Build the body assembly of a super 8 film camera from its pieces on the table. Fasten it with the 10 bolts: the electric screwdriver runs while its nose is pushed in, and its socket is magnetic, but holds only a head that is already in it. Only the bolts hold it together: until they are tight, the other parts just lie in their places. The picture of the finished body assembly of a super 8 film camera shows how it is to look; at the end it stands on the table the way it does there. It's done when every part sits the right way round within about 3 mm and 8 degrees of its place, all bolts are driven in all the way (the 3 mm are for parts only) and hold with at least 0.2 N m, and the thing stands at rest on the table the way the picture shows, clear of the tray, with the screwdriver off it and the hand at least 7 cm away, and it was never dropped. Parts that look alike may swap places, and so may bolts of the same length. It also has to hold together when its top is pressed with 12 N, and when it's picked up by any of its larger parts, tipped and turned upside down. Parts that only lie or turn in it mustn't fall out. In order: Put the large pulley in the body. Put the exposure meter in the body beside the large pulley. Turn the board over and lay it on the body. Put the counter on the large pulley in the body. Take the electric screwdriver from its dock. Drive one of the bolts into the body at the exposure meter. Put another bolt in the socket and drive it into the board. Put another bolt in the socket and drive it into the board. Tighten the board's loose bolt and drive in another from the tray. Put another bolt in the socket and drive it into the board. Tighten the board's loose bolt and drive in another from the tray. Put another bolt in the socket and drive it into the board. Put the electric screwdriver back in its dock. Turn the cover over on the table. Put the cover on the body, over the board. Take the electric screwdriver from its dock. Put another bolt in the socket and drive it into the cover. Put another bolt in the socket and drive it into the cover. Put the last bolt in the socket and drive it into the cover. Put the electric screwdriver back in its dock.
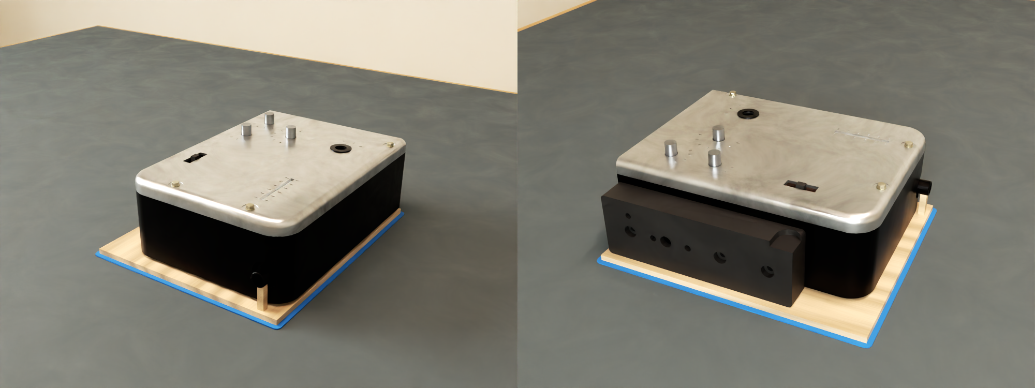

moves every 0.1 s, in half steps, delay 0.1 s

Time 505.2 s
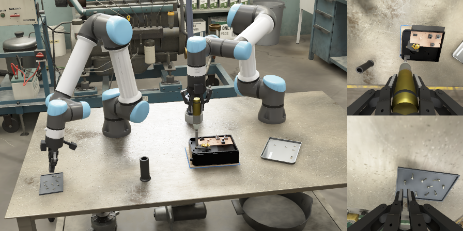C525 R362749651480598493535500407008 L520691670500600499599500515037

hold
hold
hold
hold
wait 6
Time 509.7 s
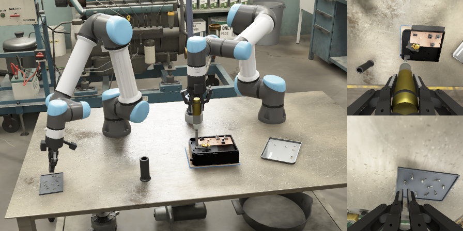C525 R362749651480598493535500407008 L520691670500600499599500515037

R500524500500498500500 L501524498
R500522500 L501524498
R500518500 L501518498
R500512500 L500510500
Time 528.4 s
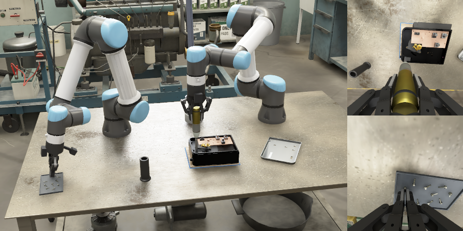C525 R362755650480598492537500407002 L520701670500600499599500515037

hold
hold
L500514500
hold
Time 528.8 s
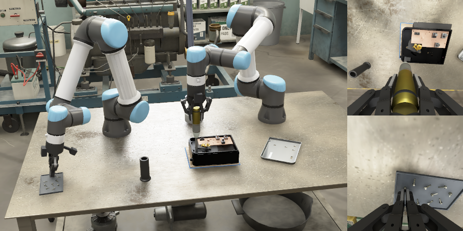C525 R362755650480598492537500407002 L520702670500600499599500515037

hold
hold
hold
hold
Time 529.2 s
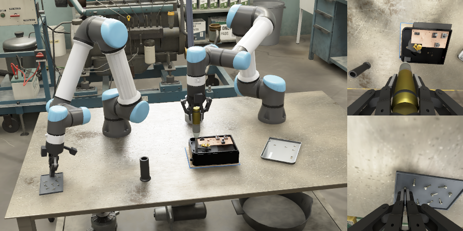C525 R362755651480598492537500407002 L520702670500600499599500515037

hold
hold
hold
L499512502
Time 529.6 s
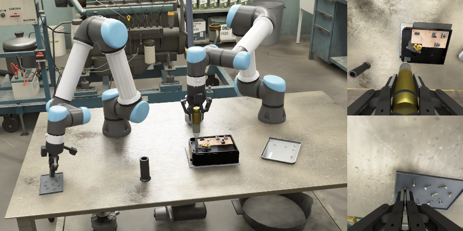C525 R362755651480598492537500407002 L520702670500600499599500515037

hold
L500514500
hold
L500512500
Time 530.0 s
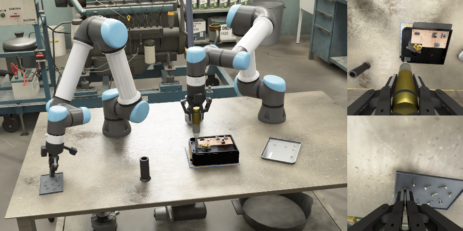C525 R362755651480598492537500407002 L520702670500600499599500515037

hold
hold
L500512500
hold
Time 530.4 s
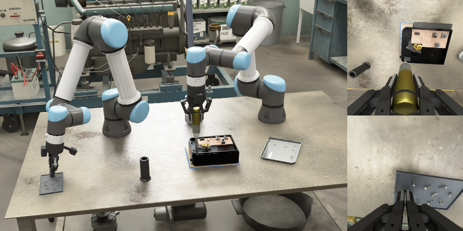C525 R362755651480598492537500407002 L519702670500600499599500515037

L500512500
hold
L500514500
hold
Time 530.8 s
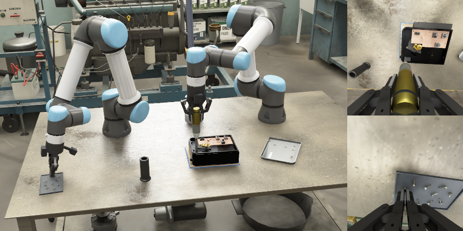C525 R362755651480598492537500407002 L520702670500600499599500515037

L500512500
hold
hold
L500512500
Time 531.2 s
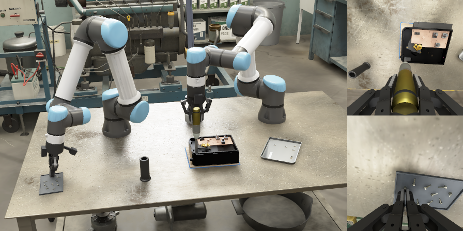C525 R362755651480598492537500407002 L520702670500600499599500515037

hold
L500512500
hold
L499514502
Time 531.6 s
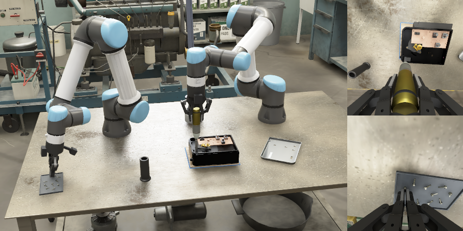C525 R362755651480598492537500407002 L520703670500600499599500516037

hold
hold
L500514500
hold
hold
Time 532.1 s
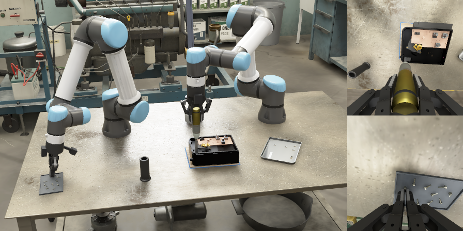C525 R362755651480598492537500407002 L519703670500600499599500515037

hold
hold
hold
L500512500
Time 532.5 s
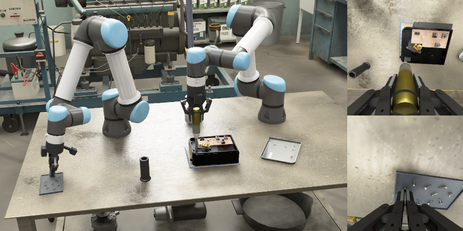C525 R362755651480598492537500407002 L519703670500600499599500515037

L502504501
L502492501
L502472501
L500456503
L500450503
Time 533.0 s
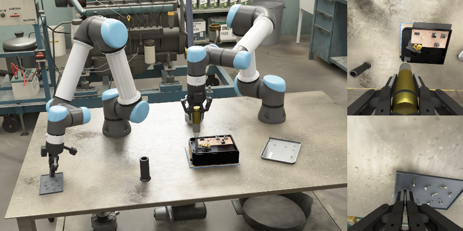C525 R362755651480598492537500407002 L520700670500600499599500515037

L500466500
L500484500
hold
hold
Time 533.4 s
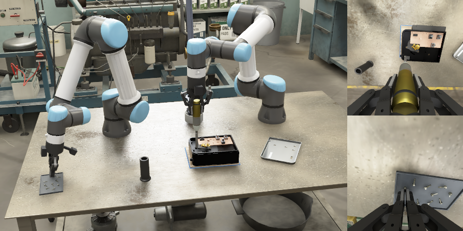C525 R362755651480598492537500407002 L520693671500600500599500515037

hold
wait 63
R500496500
R500482500
R510472503501498496500
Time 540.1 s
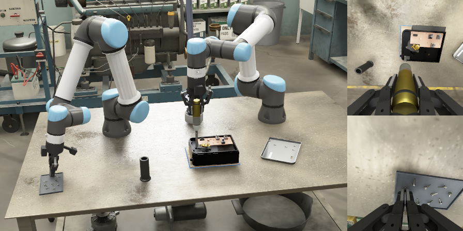C525 R362755651480598492537500407002 L520693671500600499599500515037

R539470512507498485500
R565480520511498476500 L498492499
R583490526514498468500 L498478499
R592496531517498465500 L488468503500502500500
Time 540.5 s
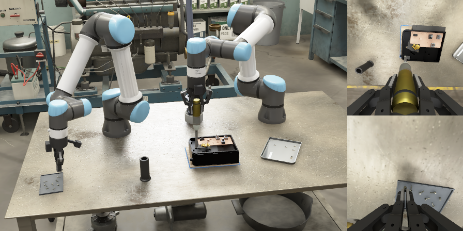C525 R374750654495600499538501408002 L520691671500600500599500515037

R595494530518498463500 L463468515500506500500
R596494529518498463500 L438476525500510500500
R596494529516498462500 L420488532500514500500
R596494529518498461500 L409496533499516502500
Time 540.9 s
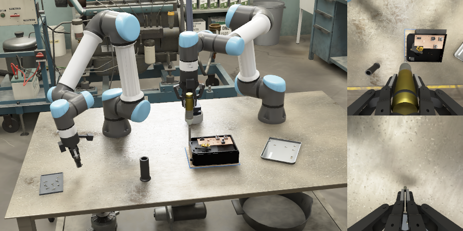C525 R395749661521597511540502409002 L507686675500600499600500508037

R596494526518498461500 L406502534500516500500
R598494527518498463500 L405502535502516501500
R598496533518498463500 L409500536500516503500
R597494534516498462500 L415500535500516503500
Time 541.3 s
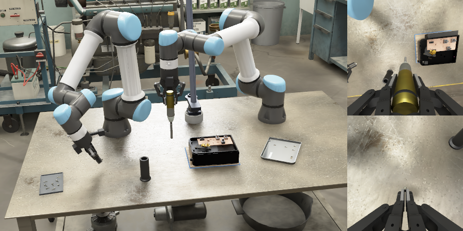C525 R417747667545586523542502410002 L487687683500600500600500496037

R597494534516498462500 L425504528499514502500
R597492532516498462500 L441510520500510500500
R598492530516498462500 L467514510500506500500
R595492530518498463500 L488516503
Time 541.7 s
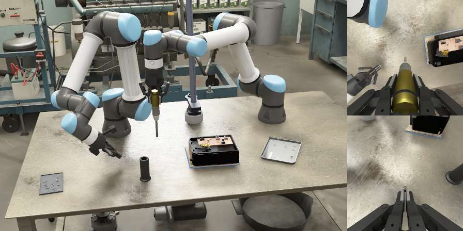C525 R438746674565568533545501411002 L475689688500600499599500488037

R594492532518498463500 L498508499
R588492533517500465500
R586494533514500468500
R581496532511500476500
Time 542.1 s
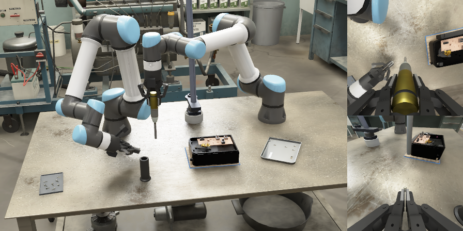C525 R457744681578546541546501411002 L474690688500600499599500488037

R571496529507500485500 L500498500
R556494526503500492500
R538496519
R524498511
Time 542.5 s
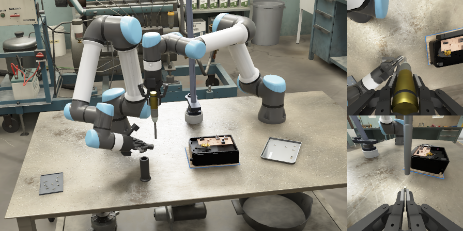C525 R470743686581539543547501412002 L474690688500600499599500488037

hold
hold
hold
hold
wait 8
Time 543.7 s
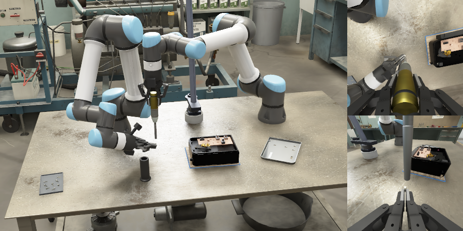C525 R471743687581539543547501412002 L474690688500600499599500488037

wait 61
L500500500500502500500
L499506502500512500500
L498512503500520500500
L499514504500528500500
L501514506500528500500
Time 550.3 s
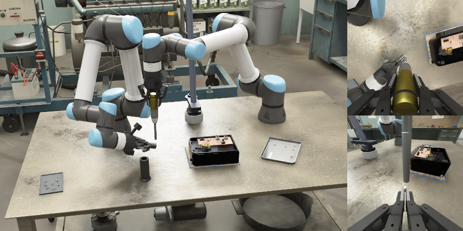C525 R471743687581539543547501412002 L474693688500600500597500477037

L500514503500520500500
L500514500
R500498500 L500508500500502500500
L500502500
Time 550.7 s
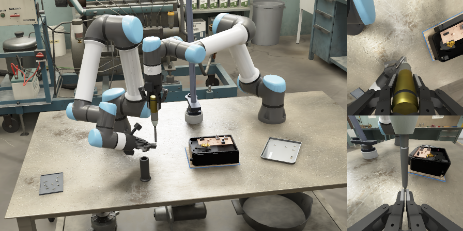C525 R471743687581539543547501412002 L474696689500600500594500465037

hold
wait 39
L501498498
hold
L500500497
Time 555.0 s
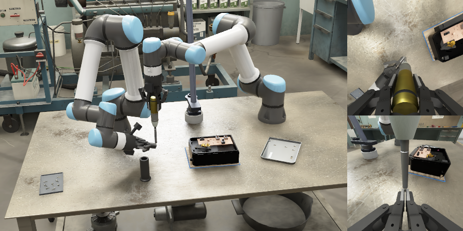C525 R471743687581539543547501412002 L474696689500600500594500465037

hold
hold
L499498502
L499500502
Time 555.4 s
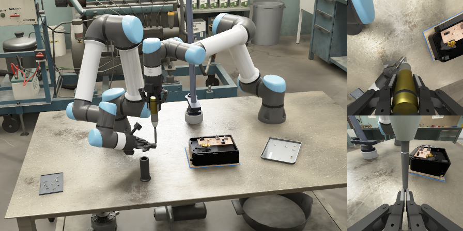C525 R471743687581539543547501412002 L474696689500600500594500465037

L500502503
hold
hold
R500500500
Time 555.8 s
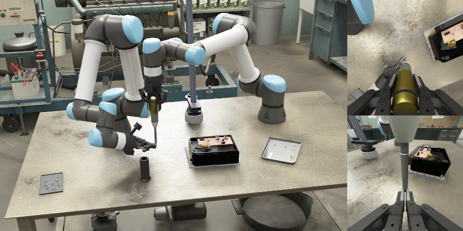C525 R471743687581539543547501412002 L474697689500600499594500465037

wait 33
R500502500498500499514
R500502500498500499503
R500500500
hold
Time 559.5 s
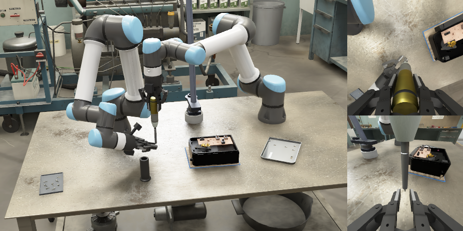C525 R471743687581539543547500412008 L474697689500600500594500465037

hold
hold
hold
hold
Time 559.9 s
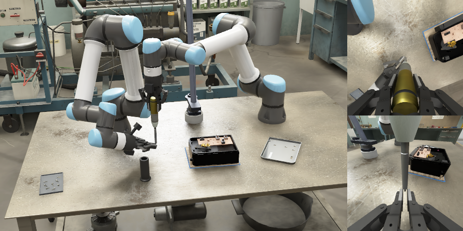C525 R471743687581539543547500412008 L474697689500600500594500465037

hold
hold
hold
hold
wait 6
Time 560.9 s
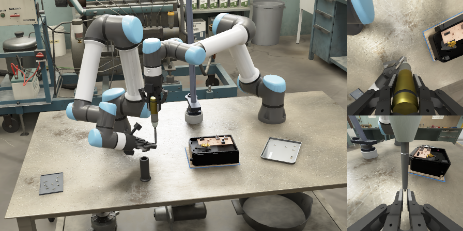C525 R471743687581539543547500412008 L474697689500600500594500465037

hold
hold
hold
hold
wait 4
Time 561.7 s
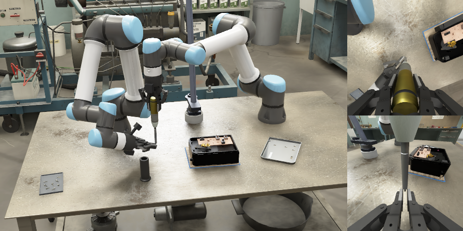C525 R471743687581539543547500412008 L474697689500600500594500465037

hold
hold
hold
hold
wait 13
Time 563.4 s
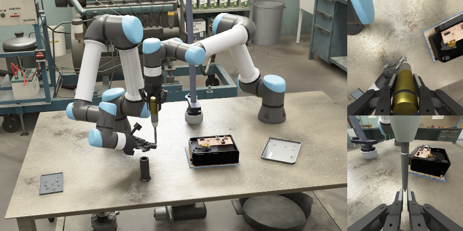C525 R471743687581539543547500412008 L474697689500600500594500465037

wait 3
L500496500
L500486500
L503472500
R489496494 L520462497
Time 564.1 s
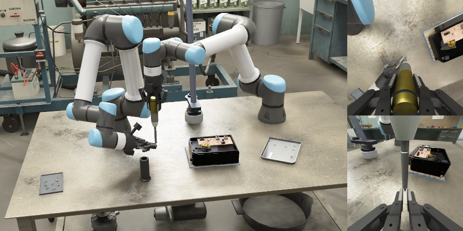C525 R471743687581539543547500412008 L474695689499600500594500465037

R475490486 L538460496
R458488475498496503500 L563468493
R443490469494490505500 L582484492
R431492465487480510500 L591490487
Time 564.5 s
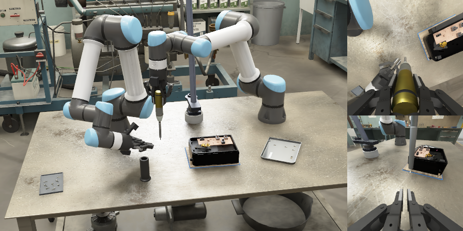C525 R464741683580541544548499412008 L485688688499600500594501465037

R424498461482472517500 L592490485
R416500458476464522500 L593488488
R412504457472460524500 L591486490
R409504455470458525500 L590486488
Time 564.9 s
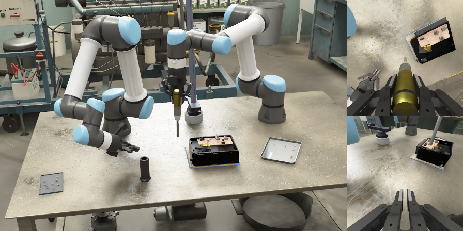C525 R447741675563558552566494425008 L505687685499600500594501465037

R407506454470456525500 L589488486
R407506454470456525500 L589490486
R407508456469458527500 L591492484
R410508456467458523500 L579500485
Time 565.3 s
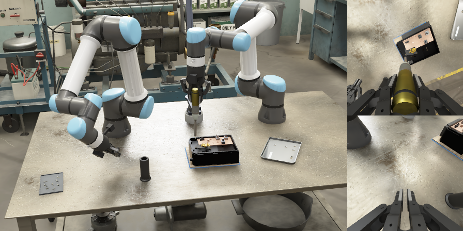C525 R427742665535578552587494451008 L524685682499600500594501465037

R413506453467458520500 L560506488
R414508451465458513500 L533514493
R415508452462458506500 L512520497
R411508454460458502500 L503514500
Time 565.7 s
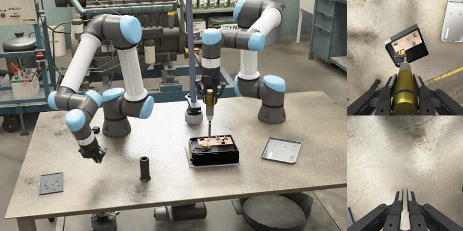C525 R407744655512592537598495481008 L536687680499600500594501465037

R410508453460458499500 L500504500500500500500
R411504452461458498500
R413498448460458497500
R415498447458458498500
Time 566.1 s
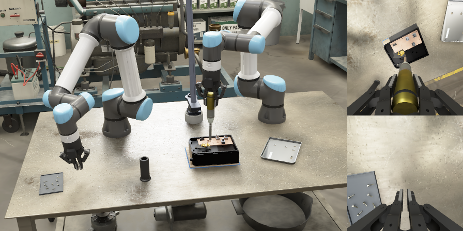C525 R388745645506599513599492514008 L536689680499600500594501465037

R418504452460458497500
R423506459464462498500
R434508464468470498500
R459514478480480500500
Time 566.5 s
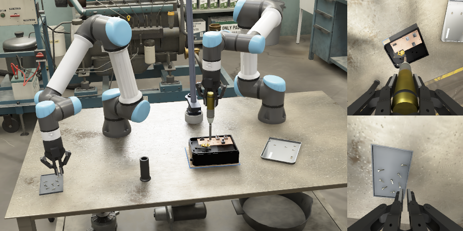C525 R373745636508599490592497540008 L536689680499600500594501465037

R482522491490490500500
R495516496
hold
R500500500
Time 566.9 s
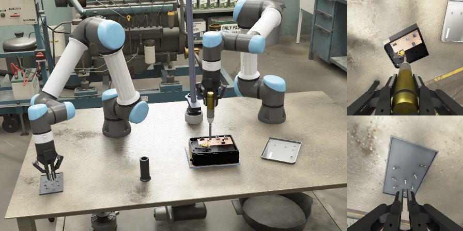C525 R367748633510598482587500549008 L536689680499600500594501465037

hold
hold
hold
hold
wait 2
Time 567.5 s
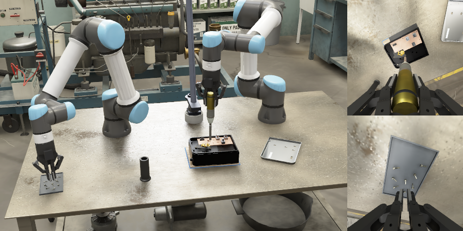C525 R367748633509598482587501549008 L536689680499600500594501465037

hold
hold
hold
hold
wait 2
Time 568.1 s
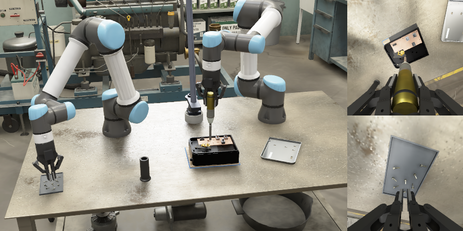C525 R367748633509598482587501549008 L536689680499600500594501465037

hold
hold
hold
hold
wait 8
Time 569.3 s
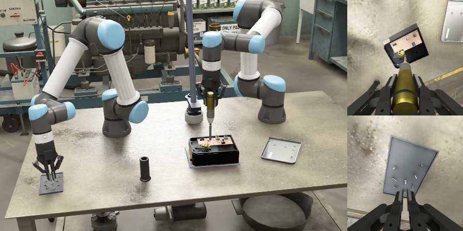C525 R367748633509598482587501549008 L536689680499600500594501465037

hold
hold
hold
hold
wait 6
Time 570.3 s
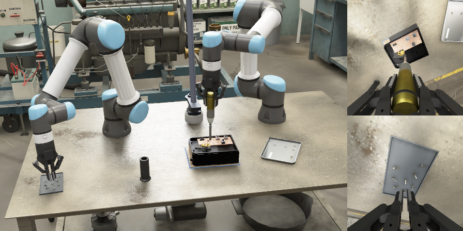C525 R367748633509598482587501549008 L536689680499600500594501465037

hold
hold
hold
hold
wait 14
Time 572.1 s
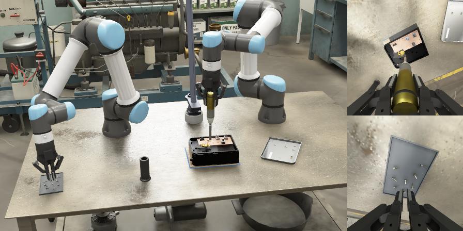C525 R367748633509598482587501549008 L536689680499600500594501465037

hold
hold
hold
hold
hold
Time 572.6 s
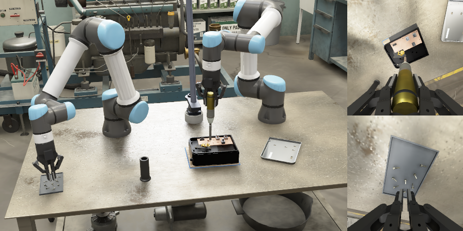C525 R367748633509598482587501549008 L536689680499600500594501465037

hold
hold
hold
hold
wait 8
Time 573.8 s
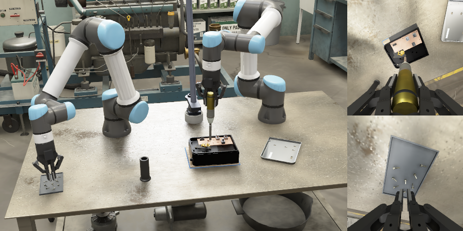C525 R367748633509598482587501549008 L536689680499600500594501465037

hold
hold
hold
hold
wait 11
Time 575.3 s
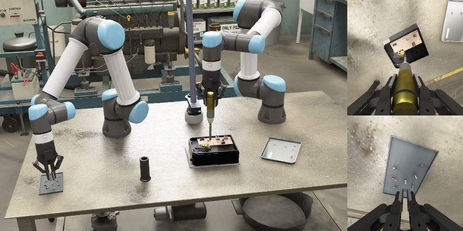C525 R367748633509598482587501549008 L536689680499600500594501465037

hold
hold
hold
hold
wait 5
